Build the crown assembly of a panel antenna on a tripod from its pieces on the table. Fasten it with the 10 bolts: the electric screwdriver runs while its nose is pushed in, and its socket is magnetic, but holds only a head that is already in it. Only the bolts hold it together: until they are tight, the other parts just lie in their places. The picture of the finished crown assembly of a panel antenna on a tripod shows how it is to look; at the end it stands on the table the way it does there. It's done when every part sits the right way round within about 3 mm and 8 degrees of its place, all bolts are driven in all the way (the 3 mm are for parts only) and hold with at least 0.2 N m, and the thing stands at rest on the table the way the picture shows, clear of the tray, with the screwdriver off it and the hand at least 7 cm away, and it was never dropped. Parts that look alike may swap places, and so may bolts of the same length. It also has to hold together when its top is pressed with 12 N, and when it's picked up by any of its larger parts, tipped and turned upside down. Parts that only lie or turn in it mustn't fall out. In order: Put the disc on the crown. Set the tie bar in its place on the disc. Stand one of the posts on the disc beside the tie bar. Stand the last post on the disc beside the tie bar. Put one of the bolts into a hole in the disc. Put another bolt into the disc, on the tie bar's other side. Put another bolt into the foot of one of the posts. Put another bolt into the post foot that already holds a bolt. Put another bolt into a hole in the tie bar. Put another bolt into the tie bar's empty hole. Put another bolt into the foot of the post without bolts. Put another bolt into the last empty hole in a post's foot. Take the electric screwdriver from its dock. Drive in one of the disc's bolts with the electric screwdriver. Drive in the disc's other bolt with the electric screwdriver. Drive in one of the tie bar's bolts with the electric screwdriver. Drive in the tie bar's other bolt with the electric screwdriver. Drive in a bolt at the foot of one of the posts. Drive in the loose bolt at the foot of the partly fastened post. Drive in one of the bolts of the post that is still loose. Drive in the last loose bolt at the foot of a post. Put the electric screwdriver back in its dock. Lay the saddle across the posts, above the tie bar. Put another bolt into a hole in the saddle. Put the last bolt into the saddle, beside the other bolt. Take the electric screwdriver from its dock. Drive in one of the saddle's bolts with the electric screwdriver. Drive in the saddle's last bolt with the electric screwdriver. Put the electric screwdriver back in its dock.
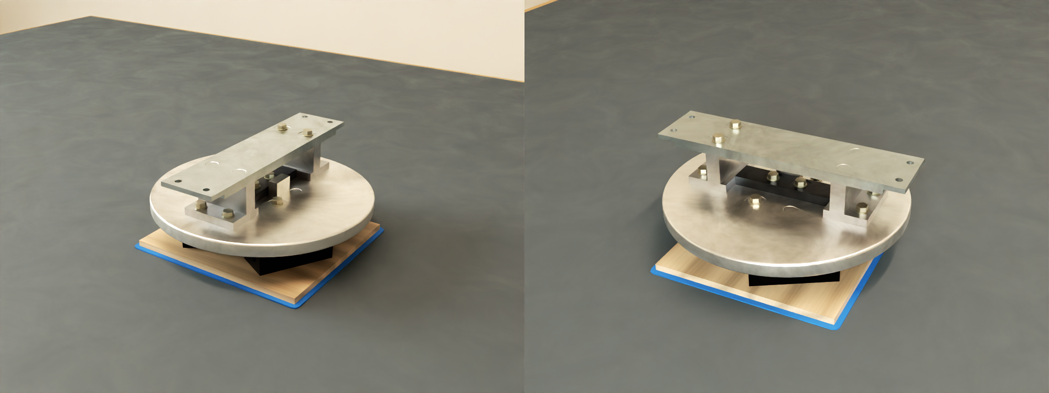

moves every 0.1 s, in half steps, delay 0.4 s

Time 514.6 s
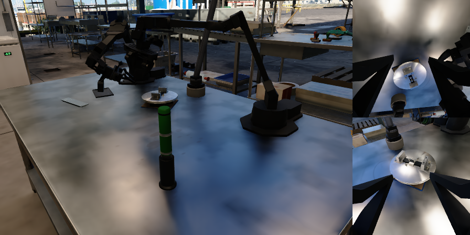C524 R450577537587547511516494401064 L459563500483598509425481564060

L522450369492518520500
L529452372491520521500
L534452373488518519500
L540454373488518519500
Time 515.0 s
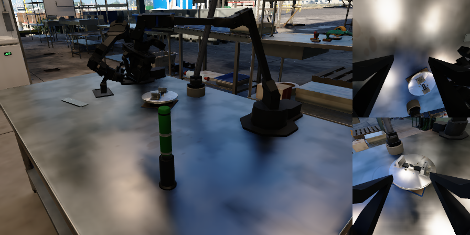C524 R452576537589544511515494401064 L459560478478597508435479573060

L546454374486518520500
L553456376486518520500
L557456377484518518500
L564458382481518517500
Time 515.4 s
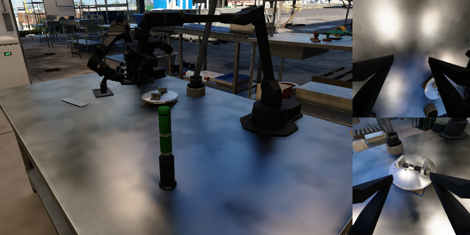C524 R452576537589544511515494401064 L463557457473596506446479582060

L570460387479518517500
L577460391479516515500
L582460394477516516500
L589462399477516514500
